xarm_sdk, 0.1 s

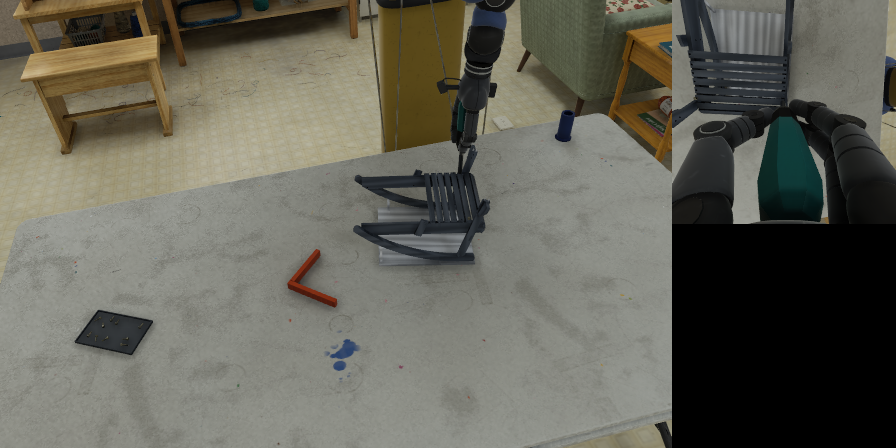R 760 -211 232, -4 -10 -99, -96 27 1, 18, tips 0 -24 176, 15 15 177, -15 18 177. Base. Camera 1867 -725 1038, -74 12 -66, 22 97 -7
arm.set_servo_cartesian([759.9, -211.4, 231.8, 179.3, -6.2, -105.4])
arm.set_gripper_position(100)
arm.move_thumb(0.0, -23.8, 176.2)
arm.move_index(15.2, 15.5, 177.0)
arm.move_middle(-15.2, 17.7, 177.3)
base.move(0.0, 0.0, 0.0)

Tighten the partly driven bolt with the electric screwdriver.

arm.set_servo_cartesian([770.1, -214.1, 232.0, 173.1, -6.1, -104.8])
arm.set_gripper_position(16)
arm.move_thumb(0.0, -2.7, 167.4)
arm.move_index(15.2, -1.3, 169.3)
arm.move_middle(-15.2, 1.4, 171.3)
